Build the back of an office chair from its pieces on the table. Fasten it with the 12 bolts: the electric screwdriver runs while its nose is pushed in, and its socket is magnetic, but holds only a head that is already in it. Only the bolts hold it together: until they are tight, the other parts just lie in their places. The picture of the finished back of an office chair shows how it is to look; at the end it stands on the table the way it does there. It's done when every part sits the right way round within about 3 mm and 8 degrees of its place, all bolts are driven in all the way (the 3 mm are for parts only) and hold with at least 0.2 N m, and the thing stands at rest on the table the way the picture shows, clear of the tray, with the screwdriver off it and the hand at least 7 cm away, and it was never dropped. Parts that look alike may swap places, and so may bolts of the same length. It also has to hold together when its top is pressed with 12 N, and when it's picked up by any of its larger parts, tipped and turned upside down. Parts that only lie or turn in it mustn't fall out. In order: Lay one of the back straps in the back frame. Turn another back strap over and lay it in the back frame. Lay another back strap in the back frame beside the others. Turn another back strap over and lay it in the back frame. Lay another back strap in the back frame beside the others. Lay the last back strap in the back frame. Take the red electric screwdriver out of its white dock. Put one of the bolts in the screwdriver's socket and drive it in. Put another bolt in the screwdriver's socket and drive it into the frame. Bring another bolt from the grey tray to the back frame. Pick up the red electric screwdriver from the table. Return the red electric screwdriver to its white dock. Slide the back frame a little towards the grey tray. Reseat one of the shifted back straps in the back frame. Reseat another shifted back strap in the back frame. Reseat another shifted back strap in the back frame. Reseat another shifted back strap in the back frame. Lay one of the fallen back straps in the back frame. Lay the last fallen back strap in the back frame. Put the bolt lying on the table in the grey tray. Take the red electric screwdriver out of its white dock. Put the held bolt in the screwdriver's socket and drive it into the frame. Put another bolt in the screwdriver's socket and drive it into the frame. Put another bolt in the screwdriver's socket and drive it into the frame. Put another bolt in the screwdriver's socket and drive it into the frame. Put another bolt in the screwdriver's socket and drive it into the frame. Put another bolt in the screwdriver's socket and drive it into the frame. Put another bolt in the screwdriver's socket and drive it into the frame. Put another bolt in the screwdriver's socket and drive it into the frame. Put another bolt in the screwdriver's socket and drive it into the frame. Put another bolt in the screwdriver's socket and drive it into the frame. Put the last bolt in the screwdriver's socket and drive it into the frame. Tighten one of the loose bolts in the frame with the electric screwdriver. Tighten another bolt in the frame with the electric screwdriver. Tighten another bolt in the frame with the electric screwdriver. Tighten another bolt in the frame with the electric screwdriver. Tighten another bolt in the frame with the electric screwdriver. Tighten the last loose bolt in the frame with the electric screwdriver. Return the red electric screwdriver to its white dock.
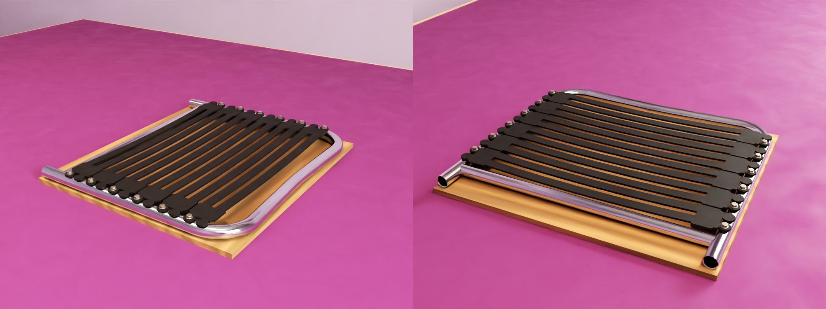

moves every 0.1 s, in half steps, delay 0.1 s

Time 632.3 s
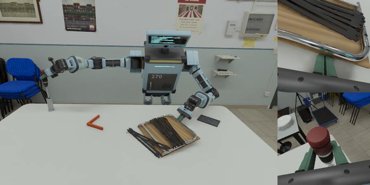C522 R324595543417550523526499597037e416578591 L575662493437568463449499586002e664634567

R500508500
R502510500
R502510500
R502508502
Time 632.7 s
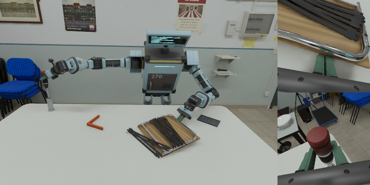C522 R325598543417550523526499597037e416578591 L575662493437568463449499586002e664634567

R502508502
R502508500
R502508500
R502508500
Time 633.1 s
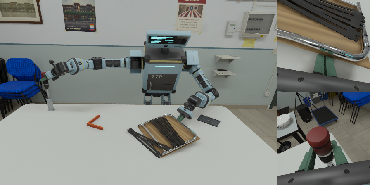C522 R325600543417550523526499597037e416578592 L575662493437568463449499586002e664634567

R502510502
R502510500
R502508500
R502508500
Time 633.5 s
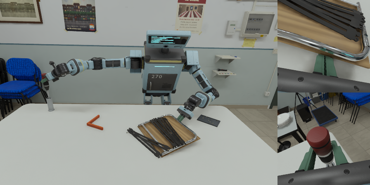C522 R325602543417550523526499597037e416579592 L575662493437568463449499586002e664634567

R502508502
R502508502
R500508500
R500510500
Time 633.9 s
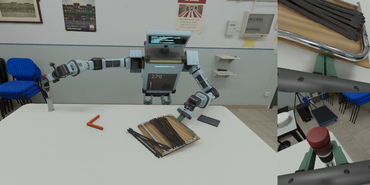C522 R325605543417550523526499597037e416579593 L575662493437568463449499586002e664634567

R502510500
R502508500
R500508502
R500510502
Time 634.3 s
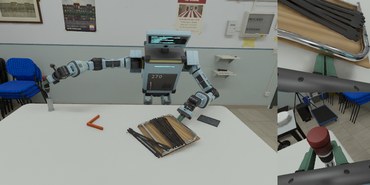C522 R325607543417550523526499597037e416579593 L575662493437568463449499586002e664634567

R500510500
R500508500
R500508500
R500510500
